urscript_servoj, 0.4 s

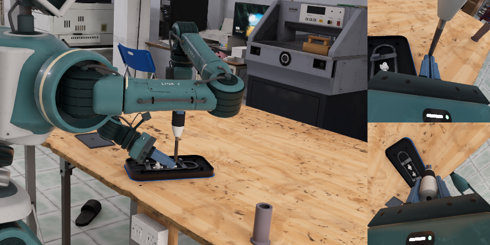R joints 89 34 -69 105 -86 109 -71, 424 -121 236, 0 1 -100, -60 -80 -1, 37. L joints 67 22 -104 114 -5 -47 -99, 416 -109 64, 58 -69 -43, -77 -64 0, 2. Torso joints 327. Base. Camera -485 -1133 592, 65 71 -28, 75 -66 6
servoj([1.5466, 0.5867, -1.2102, 1.8385, -1.4968, 1.9096, -1.2365]) # right
rq_move(169) # right
servoj([1.1607, 0.3835, -1.8209, 1.9930, -0.0918, -0.8248, -1.7239]) # left
rq_move(251) # left
set_torso([0.327])
set_base([0.000, 0.000, 0.0000])

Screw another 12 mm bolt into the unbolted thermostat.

servoj([1.5507, 0.5870, -1.2149, 1.8386, -1.4940, 1.9078, -1.0079]) # right
rq_move(255) # right
servoj([1.1600, 0.3834, -1.8208, 1.9924, -0.0933, -0.8256, -1.7234]) # left
